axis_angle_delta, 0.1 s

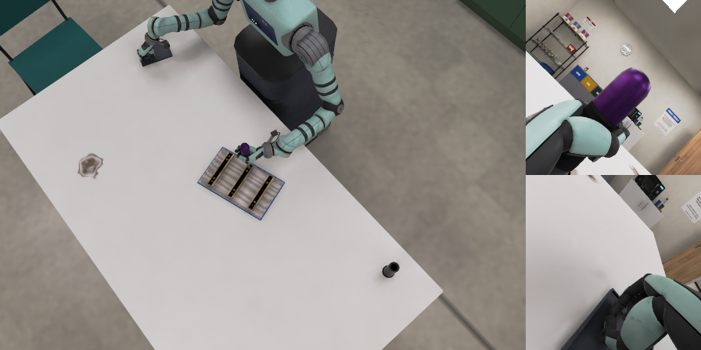R 476 -398 0, 0 0 -100, 97 -23 0, 0, tips 14 33 90, 16 44 91, 6 37 56. L 494 290 181, 47 -88 11, -88 -48 -7, 0, tips 30 -52 87, 16 -29 66, 5 -26 63. Base. Camera 829 980 1909, -19 -29 -94, -76 64 -5

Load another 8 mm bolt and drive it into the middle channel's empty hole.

right position: 0.0 0.0 -0.2; rotation: -0.10 0.99 -0.08 0.3; thumb: 0.0 0.2 -0.1; index: 0.0 -0.3 -0.1; middle: 0.0 0.0 0.0
left position: 0.0 -0.1 -0.3; rotation: -0.98 -0.20 -0.04 1.3; thumb: -0.2 -1.1 -0.7; index: 0.0 -0.8 -2.4; middle: 0.0 -1.4 -1.6
base: 0.0 0.0 0.0
